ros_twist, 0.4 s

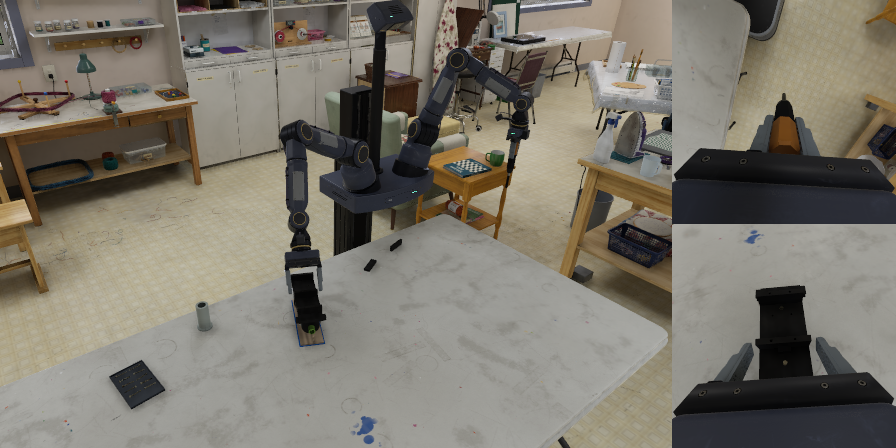R 453 -691 111, 63 -31 -71, -43 -90 1, 87. L 402 398 303, -1 0 -100, -25 97 1, 28. Base. Camera 1535 -1383 1081, -69 52 -50, 60 80 1

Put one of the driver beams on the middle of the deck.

right_twist: {linear: {x: -0.040, y: 0.018, z: 0.042}, angular: {x: 0.00, y: 0.00, z: 0.00}}
right_gripper: {position: 0.087}
left_twist: {linear: {x: 0.000, y: 0.000, z: 0.000}, angular: {x: 0.00, y: 0.00, z: 0.00}}
left_gripper: {position: 0.000}
cmd_vel: {linear: {x: 0.000, y: 0.000}, angular: {z: 0.000}}
